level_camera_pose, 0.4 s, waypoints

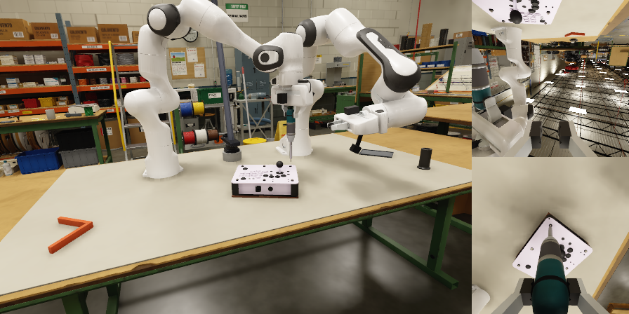R 204 142 1009, 1 100 1, 48 0 -88, 33. L 313 168 859, -99 15 3, -3 1 -100, 17. Camera 1172, -2 29 96, 100 5 0
R551536502501600501548500412033 L578542465401515503497501400017

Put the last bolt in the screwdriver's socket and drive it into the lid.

R551536502500600500548499412000
